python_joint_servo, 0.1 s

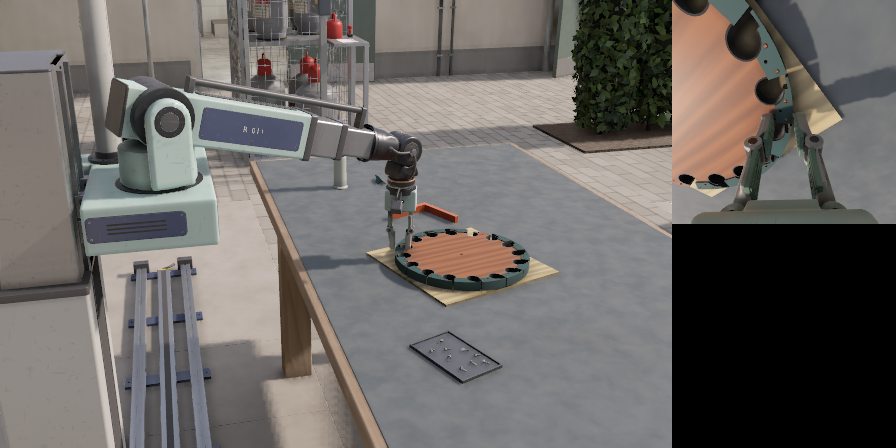R joints -18 75 63 63 0 -74 130, 588 173 45, 1 -1 -100, -93 36 -1, 24. Torso joints 695. Base. Camera 83 -1375 728, 21 91 -37, 97 -22 -1
arm.servo_j([-0.319, 1.306, 0.063, 0.063, -0.008, -1.299, 2.265])
arm.gripper.move(0.024)
torso.move(0.695)
base.move(0.000, 0.000, 0.000)

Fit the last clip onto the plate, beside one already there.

arm.servo_j([-0.347, 1.353, 0.064, 0.064, -0.007, -1.345, 2.161])
